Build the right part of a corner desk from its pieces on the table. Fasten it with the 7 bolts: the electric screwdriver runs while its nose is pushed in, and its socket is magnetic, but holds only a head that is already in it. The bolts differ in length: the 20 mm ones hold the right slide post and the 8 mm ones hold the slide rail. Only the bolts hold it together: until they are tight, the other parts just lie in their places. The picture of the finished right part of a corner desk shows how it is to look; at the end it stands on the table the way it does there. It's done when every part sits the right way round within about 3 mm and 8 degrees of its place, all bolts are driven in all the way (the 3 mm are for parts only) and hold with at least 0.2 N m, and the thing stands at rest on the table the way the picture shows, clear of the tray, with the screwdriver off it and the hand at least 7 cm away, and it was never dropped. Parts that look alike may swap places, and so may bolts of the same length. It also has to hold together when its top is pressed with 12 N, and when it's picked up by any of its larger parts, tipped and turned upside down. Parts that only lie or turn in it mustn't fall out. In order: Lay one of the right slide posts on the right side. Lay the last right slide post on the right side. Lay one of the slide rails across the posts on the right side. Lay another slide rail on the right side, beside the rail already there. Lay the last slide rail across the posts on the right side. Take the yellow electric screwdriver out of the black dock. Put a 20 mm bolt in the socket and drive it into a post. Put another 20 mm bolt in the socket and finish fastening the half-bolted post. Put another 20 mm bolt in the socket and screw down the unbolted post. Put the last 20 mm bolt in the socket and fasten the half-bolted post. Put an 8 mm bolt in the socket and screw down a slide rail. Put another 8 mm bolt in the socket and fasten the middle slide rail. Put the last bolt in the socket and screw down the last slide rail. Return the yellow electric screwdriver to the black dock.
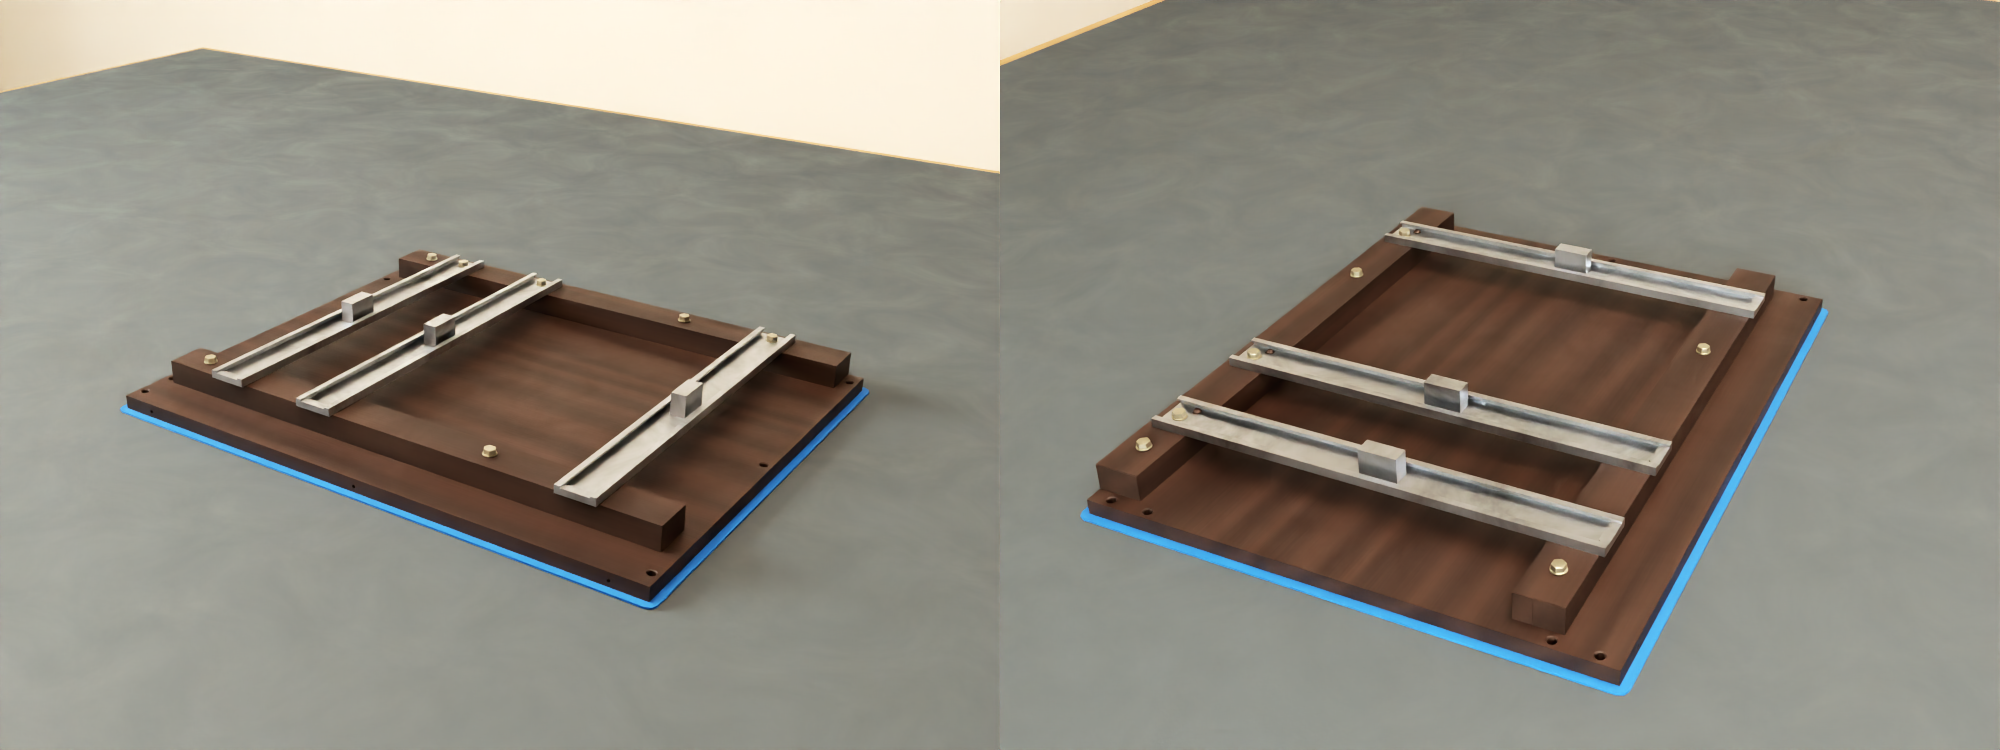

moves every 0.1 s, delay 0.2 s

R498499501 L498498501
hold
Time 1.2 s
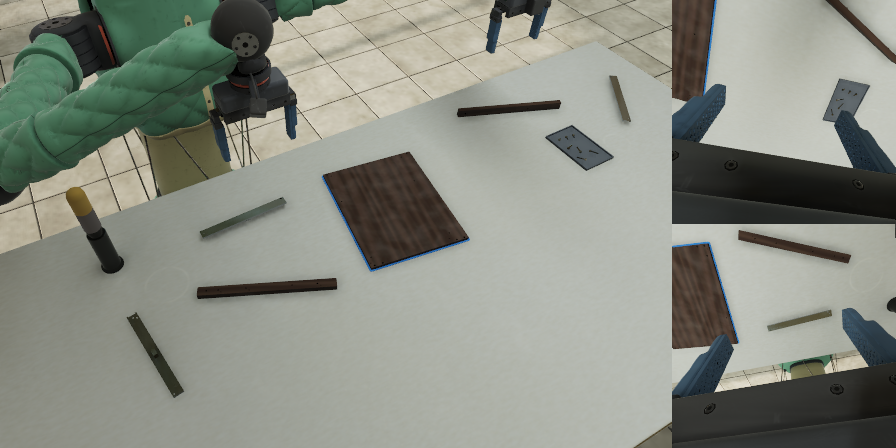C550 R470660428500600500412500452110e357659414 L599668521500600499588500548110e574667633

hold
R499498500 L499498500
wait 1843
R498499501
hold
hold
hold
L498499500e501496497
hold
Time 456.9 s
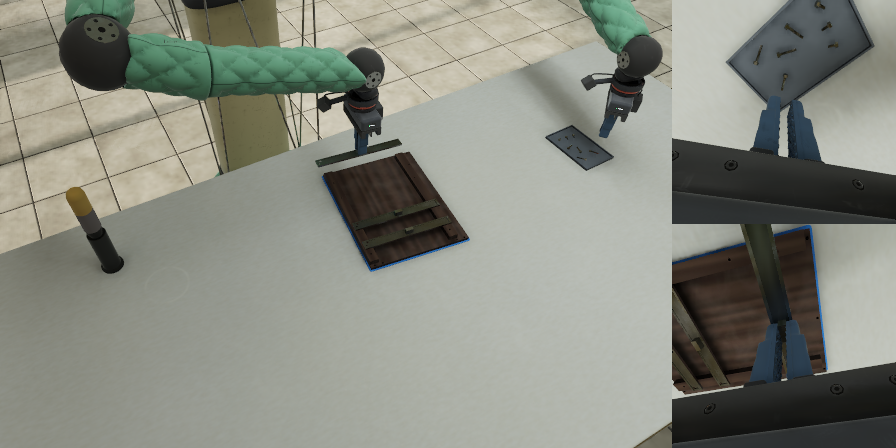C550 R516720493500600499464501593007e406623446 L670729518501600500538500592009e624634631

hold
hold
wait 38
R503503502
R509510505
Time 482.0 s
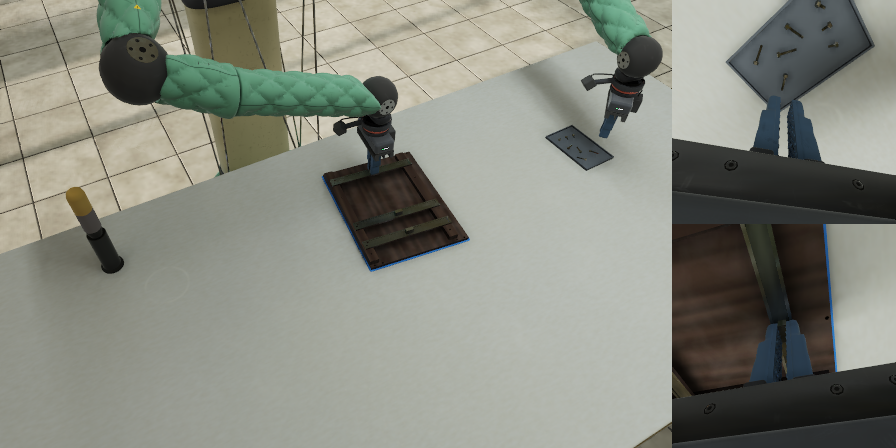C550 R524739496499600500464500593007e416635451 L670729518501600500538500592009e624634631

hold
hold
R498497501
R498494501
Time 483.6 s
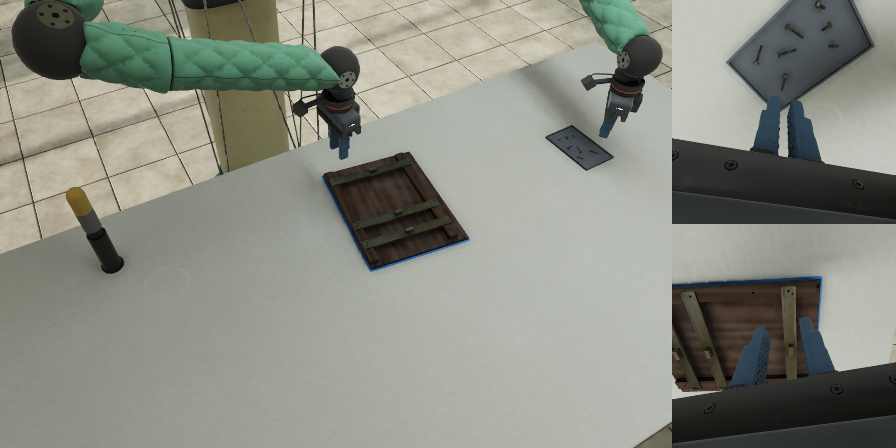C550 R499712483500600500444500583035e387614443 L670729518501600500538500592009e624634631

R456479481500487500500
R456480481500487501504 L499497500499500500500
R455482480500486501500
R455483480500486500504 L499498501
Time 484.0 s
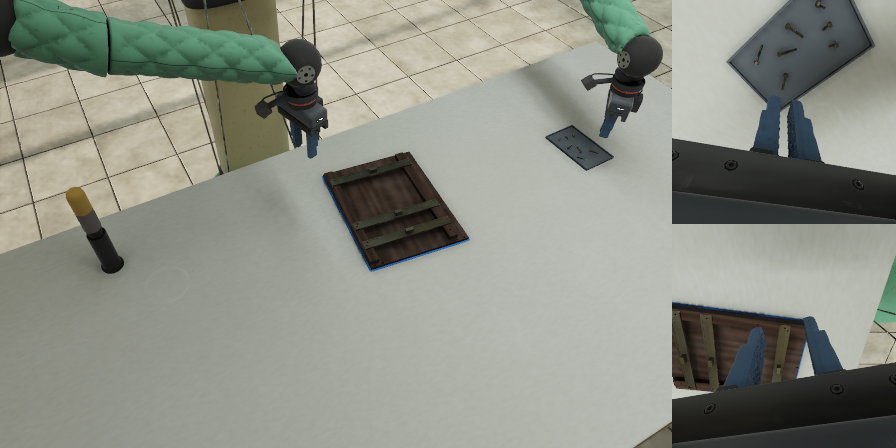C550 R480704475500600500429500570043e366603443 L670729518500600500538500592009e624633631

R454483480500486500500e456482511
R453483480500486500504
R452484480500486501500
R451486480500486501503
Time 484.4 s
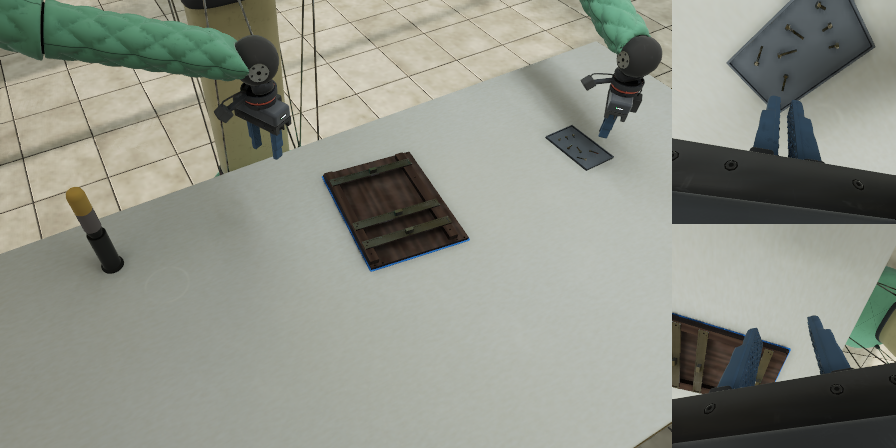C550 R461696466500600499416500554051e344595448 L670729518500600499538500592009e624633631

R453486481500486500500e458488519
R453486481500486500503 Le498506490
R453486480500486501500
R454486480500486501503
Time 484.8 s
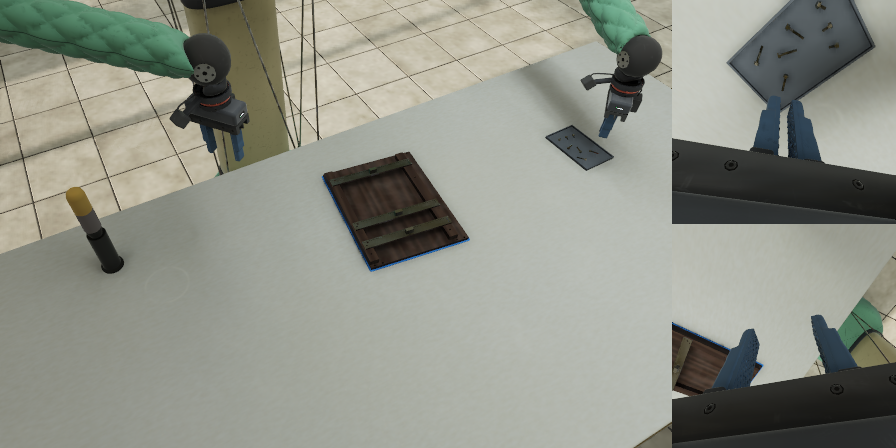C550 R441691457500600500406500535057e323590458 L669729518500600500538500592009e624634631

R452489480500486500500
R453486479500486500500
R453488478500485500500
R452489477500484500500
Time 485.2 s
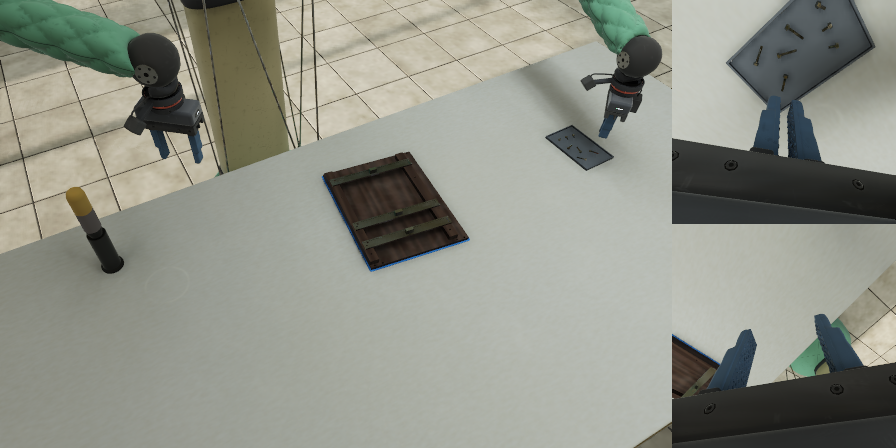C550 R422685448500600500401500514060e304587471 L670729518500600499538500592009e624633631

R451489477500484501500
R452489480500485501505
R452491481500485500500
R453493480500484500500
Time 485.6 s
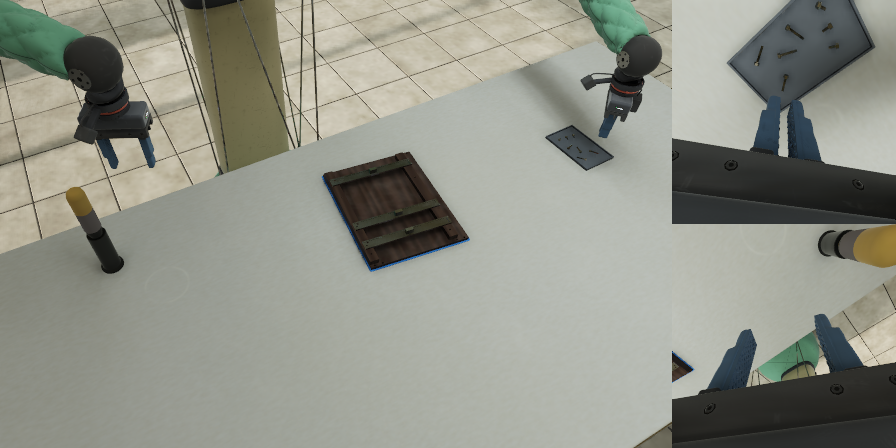C550 R404682439500600500400500494060e293588481 L669729518500600499538500592009e624633631

R457496481500483501497
R464499483499486501500
R475503488499491500500
R485505494500495500500
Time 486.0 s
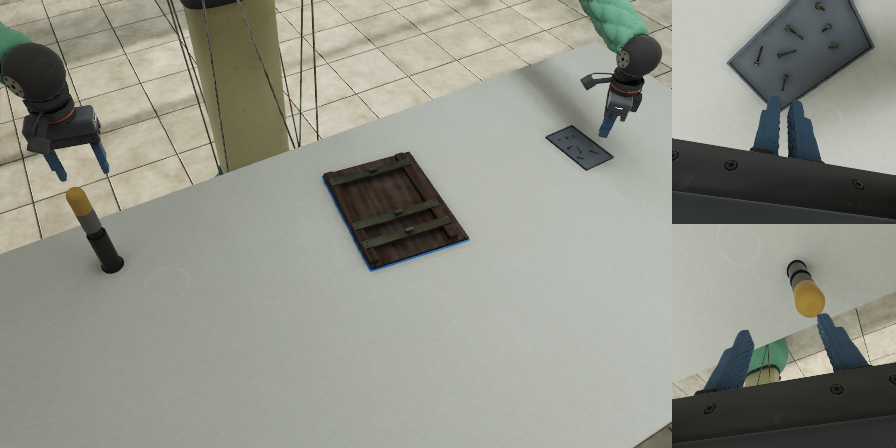C550 R383680429500600500405500468062e281589495 L669729518500600499538500592009e624634631

R493503498
R498500501
R500498502
hold
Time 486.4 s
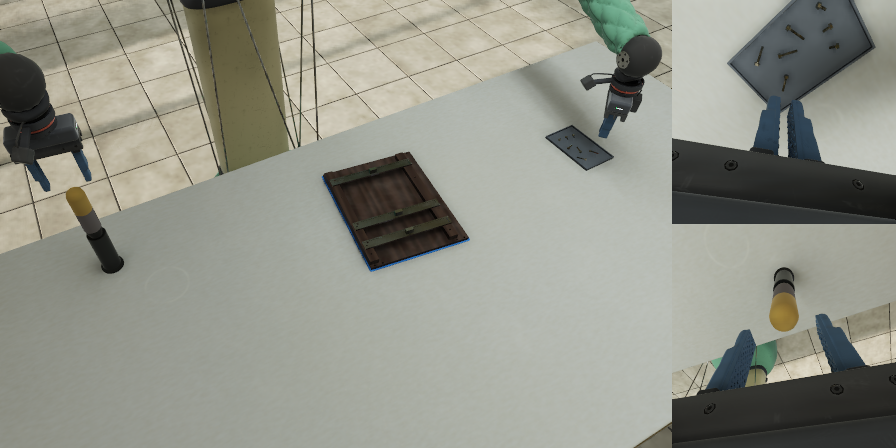C550 R379681427500600500407500464062e280589497 L669729518500600500538500592009e624634630

hold
hold
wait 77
R499505501
R498513501500499500497
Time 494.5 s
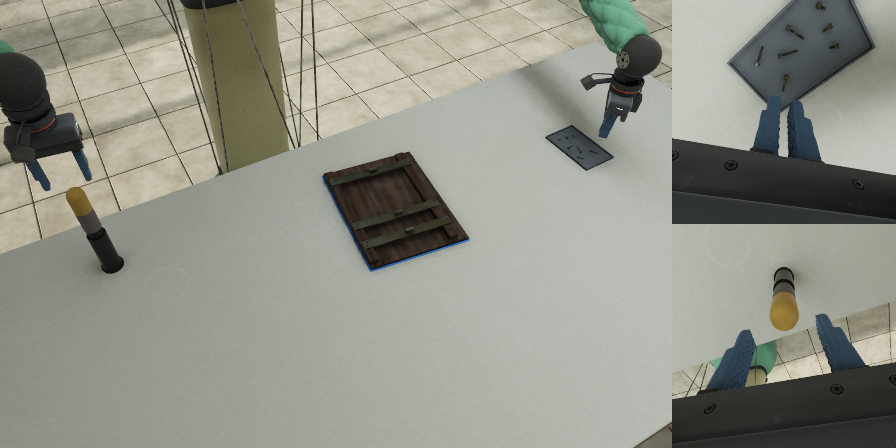C550 R379681427500600500407500464062e280589497 L669729518500600499538500592009e624634630

R498521501500499500507
R499526500499500500496
R500528500e512500484
R501527501500500500493
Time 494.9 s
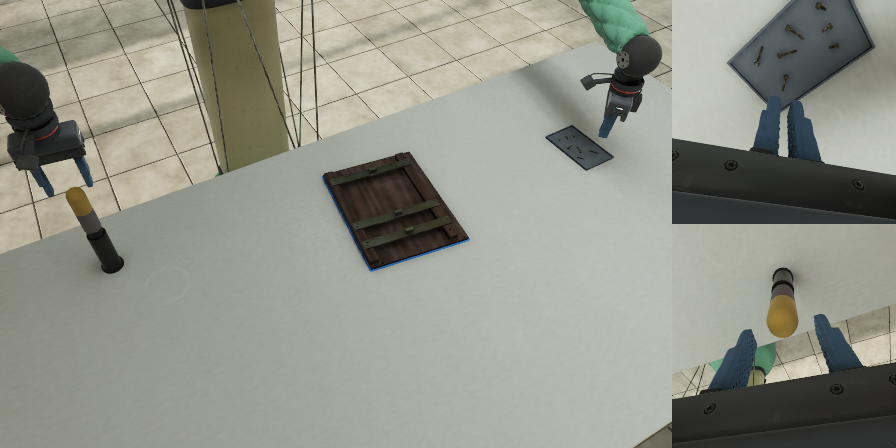C550 R379688427500600500407500464059e281590495 L669729518500600499538500592009e624634630

R500524502
R500521501
R500515501
R499511501
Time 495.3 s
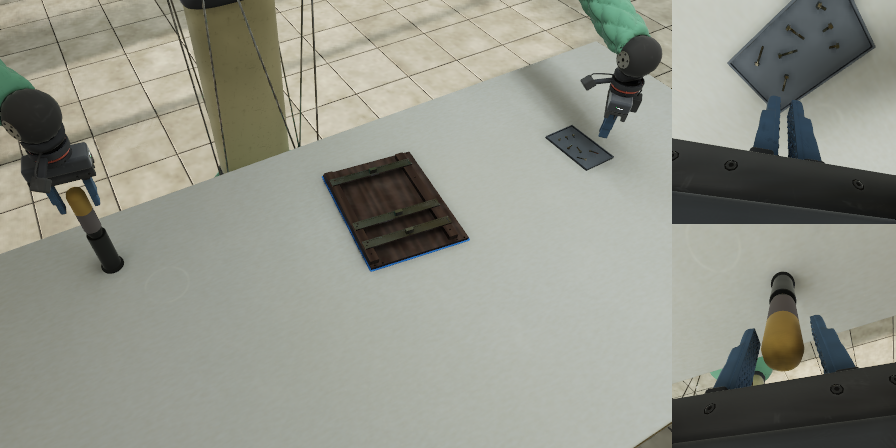C550 R379700427500600500407500464052e284591491 L669729518500600500538500592009e623633630

R499506501
R500502501
hold
R499499501500500500460
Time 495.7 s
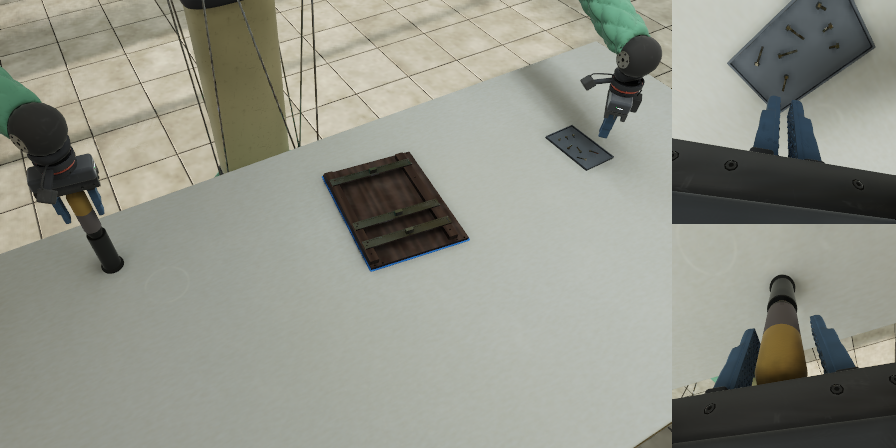C550 R379705427500600500407500464052e285592490 L669729518500600499538500592009e623633630

R499498501500500500460
R500498501500500500460
R499499501499500500490
R499498501499500500490
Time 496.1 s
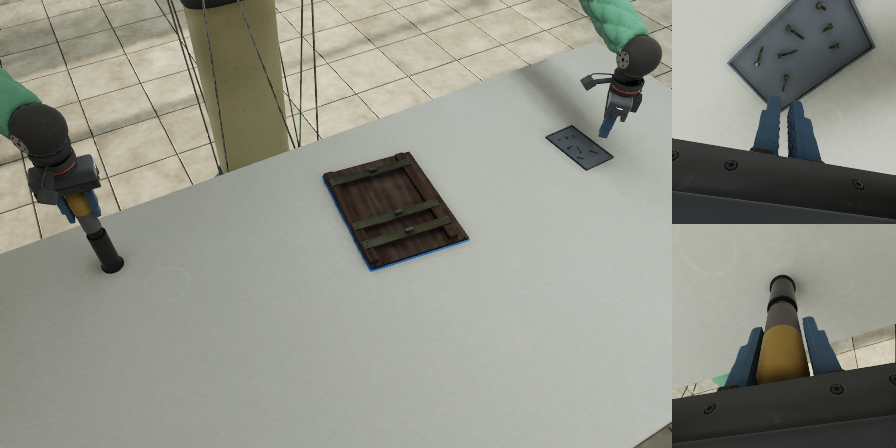C550 R379705427500600500407500464035e285592490 L669729518500600499538500592009e623633630

R498498501500500500490
hold
hold
hold
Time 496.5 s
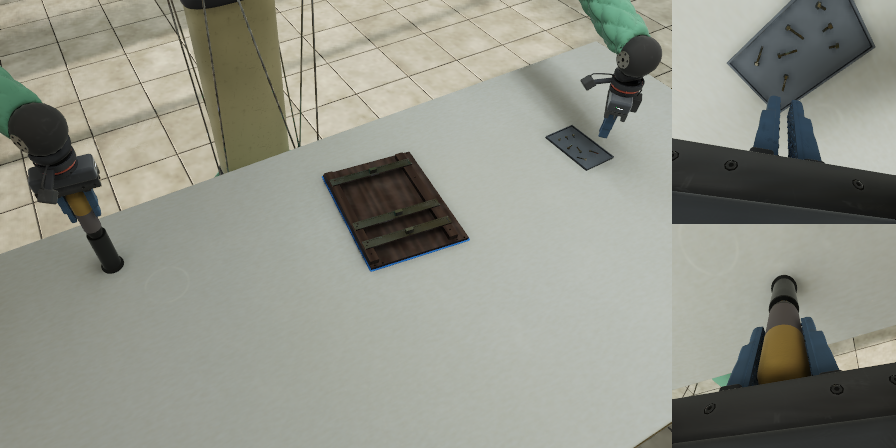C550 R379705427501600500407501464035e285592490 L669729518500600499538500592009e623633630

hold
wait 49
L500505500
L500515500
L500524500
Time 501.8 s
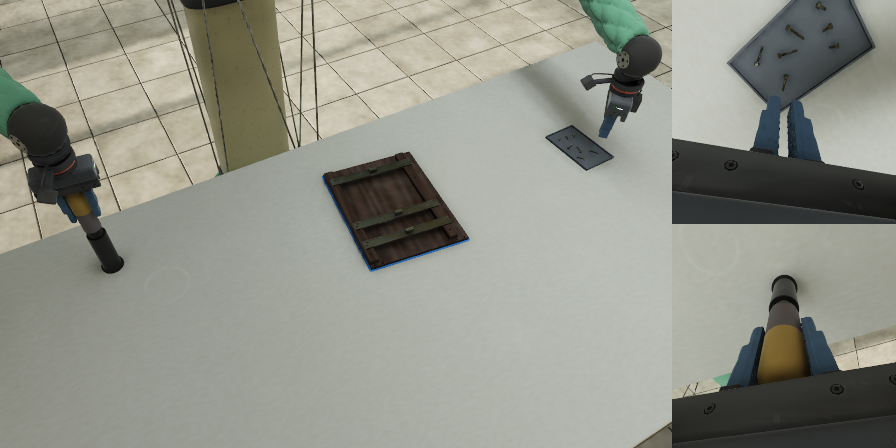C550 R379705427501600500407501464035e285592490 L669729518500600499538500592009e623633630

L500527502
L500523502
L500515501
L500509501
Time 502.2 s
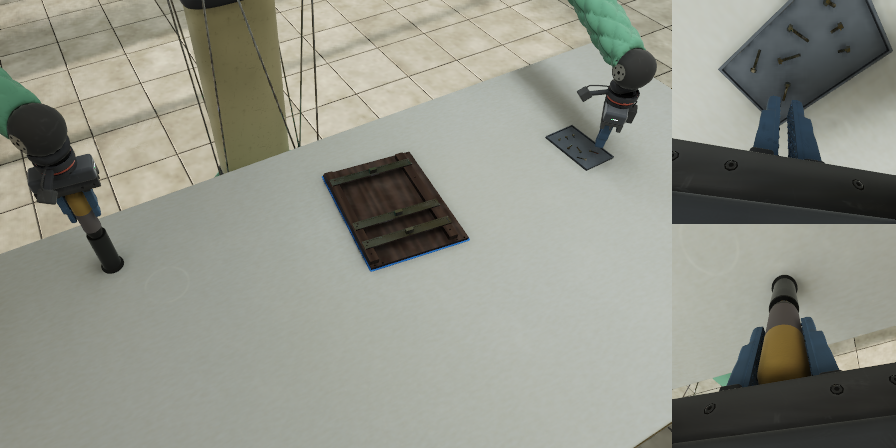C550 R379705427501600500407501464035e285592490 L670739518500600500538500592009e621639626

L499507501
L499505501
hold
hold
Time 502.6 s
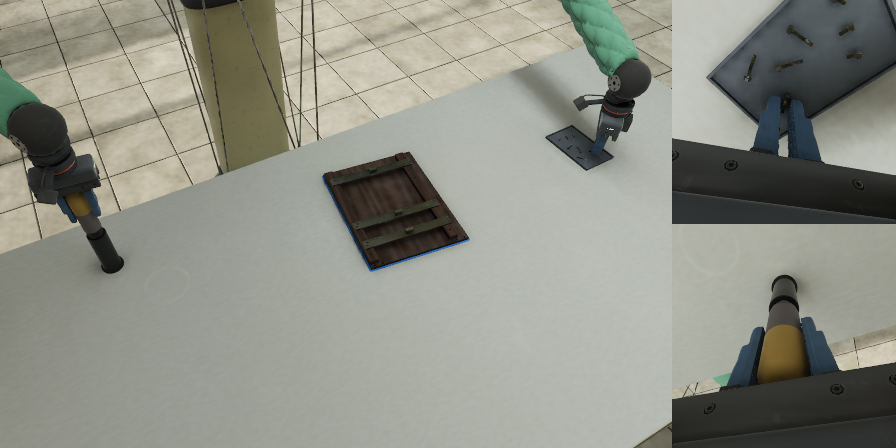C550 R379705427501600500407501464035e285592490 L670744518500600500538500592009e620641625

hold
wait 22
L500499500500499500497
L500499501
L500500501
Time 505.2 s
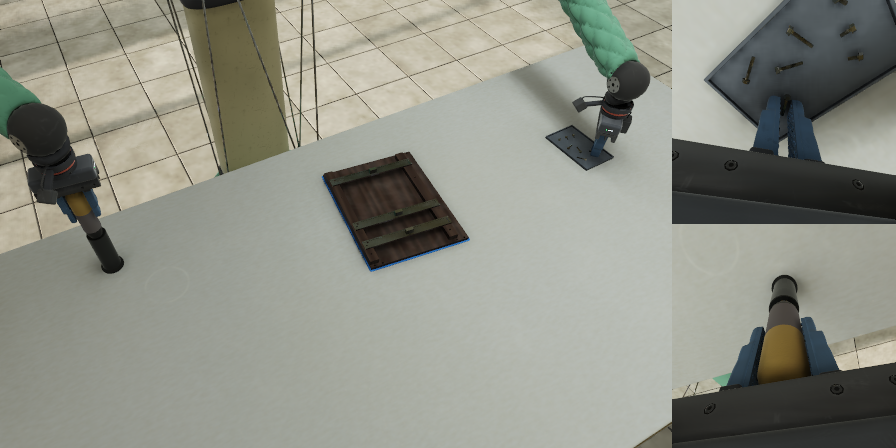C550 R379705427501600500407501464035e285592490 L670744518500600500538500593009e620641625

hold
L500500501500500500497
hold
hold
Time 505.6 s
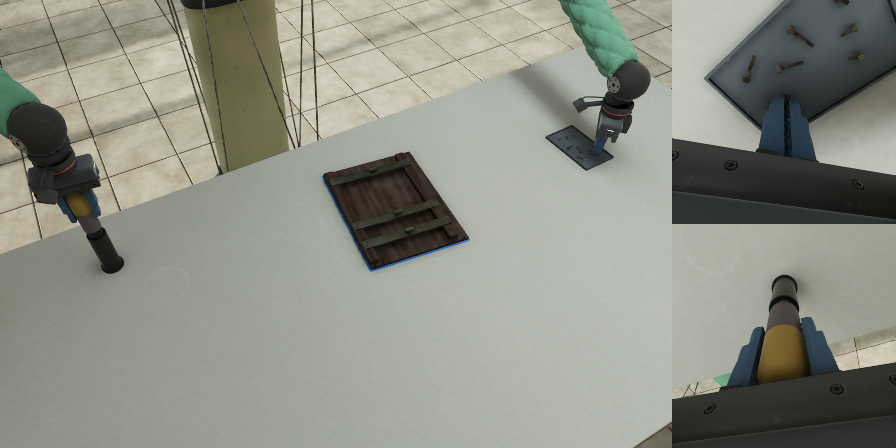C550 R379705427501600500407501464035e285592490 L670744518500600500537500593002e620641625

L499500501
hold
L499500501500500500508
hold
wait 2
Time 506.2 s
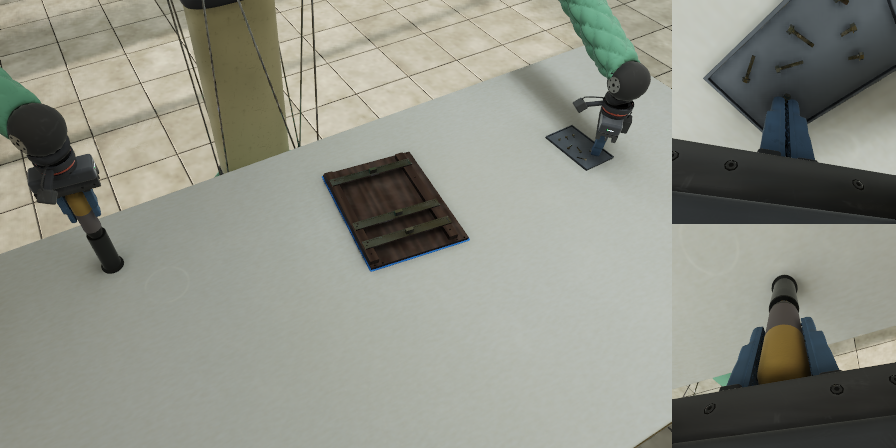C550 R379705427501600500407501464035e285592490 L670744518501600500537500593002e620641625

L499500501500500500508
hold
hold
hold
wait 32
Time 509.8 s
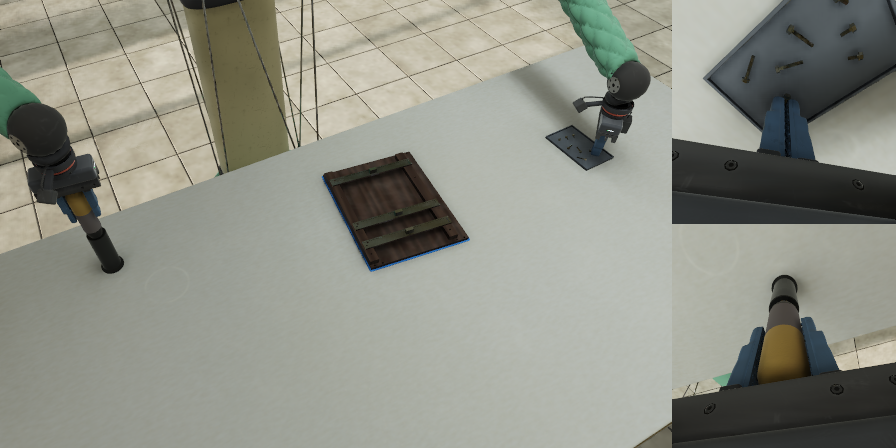C550 R379705427501600500407501464035e285592490 L670744518501600500537500593002e620641625

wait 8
R499497501 L499498501
R499494501 L498494500
R498488501 L496486500499500501500
R499479501 L488476500498498504500
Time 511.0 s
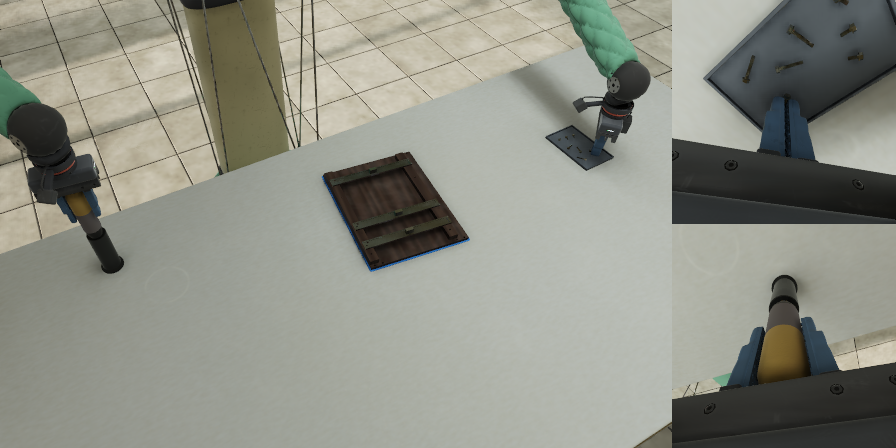C550 R379705427501600500407501464035e285592490 L670744518501600500537500593002e620640625

R500470501 L476470500497496509500e504491506
R500463501 L462471498496491518500
R500458500 L450474496494488526500
R500456500 L445480495494486531500
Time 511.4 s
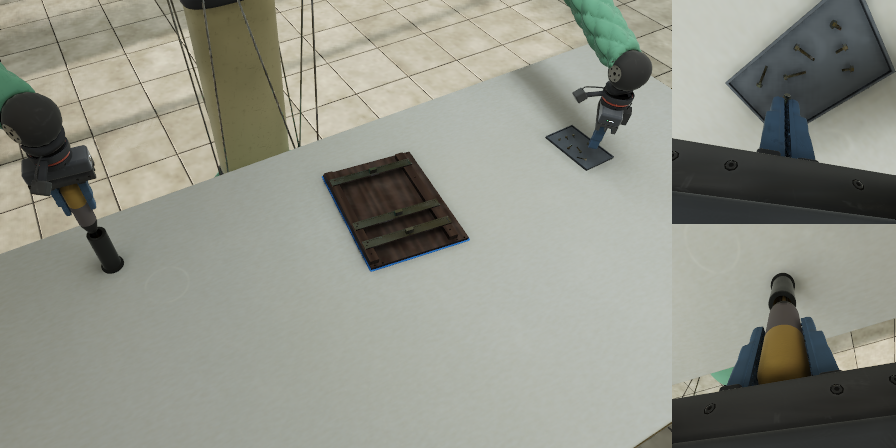C550 R379698427500600500407500464035e283590493 L664736517495600498535504594002e622637630

R503456501 L443483494496486533500
R509468503 L444486492497487533500e492519497
R517478506 L445487491498488534500
R530484510 L447487492499489534500
